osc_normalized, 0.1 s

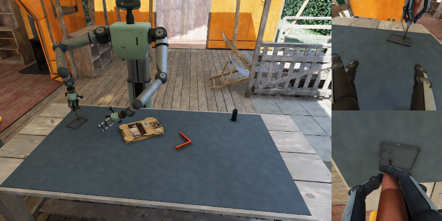R 392 -430 125, -6 -4 -100, 100 -8 -6, 25, tips 0 -14 143, 23 -8 143, 0 28 148, -23 -1 146. L 516 -157 89, 0 -91 -42, -100 0 0, 126, tips 0 76 145, 23 -102 130, 0 -74 147, -23 -102 129. Base. Camera 1806 425 987, -85 -7 -52, -8 100 0

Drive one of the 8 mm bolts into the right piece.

[0.037, 0.004, -0.003, 0.000, 0.005, 0.211, 0.85, 0.000, 0.000, 0.000, 0.000, 0.000, 0.000, 0.000, 0.000, 0.000, 0.000, 0.000, 0.000, 0.000, 0.000, 0.000, 0.000, 0.000, 0.000, -1.00, 0.000, 0.000, 0.000, 0.000, 0.000, 0.000, 0.000, 0.000, 0.000, 0.000, 0.000, 0.000, 0.000, 0.000, 0.000]
